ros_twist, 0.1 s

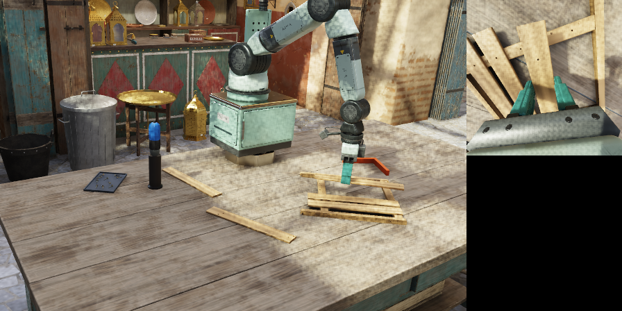R 420 73 60, 0 1 -100, -66 75 1, 39. Camera 1391 -1048 645, -77 54 -35, 56 83 4

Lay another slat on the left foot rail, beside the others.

twist: {linear: {x: 0.010, y: -0.087, z: -0.043}, angular: {x: 0.00, y: 0.00, z: 0.41}}
gripper: {position: 0.030}
